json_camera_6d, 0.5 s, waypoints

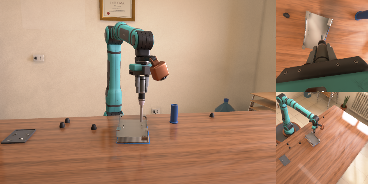R 17 -9 1050, -2 98 20, 87 -8 49, 30. Base. Camera 418, 2 -98 -21
{"arm": {"position": [0.017, -0.009, 1.050], "rotation": [-0.492, -0.187, 0.850, 0.870, -0.083, 0.486], "gripper": 0.030}, "base": [0.000, 0.000, 0.000]}

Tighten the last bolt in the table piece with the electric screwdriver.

{"arm": {"position": [0.023, -0.010, 1.051], "rotation": [-0.492, -0.186, 0.851, 0.870, -0.084, 0.485], "gripper": 0.000}, "base": [0.000, 0.000, 0.000]}
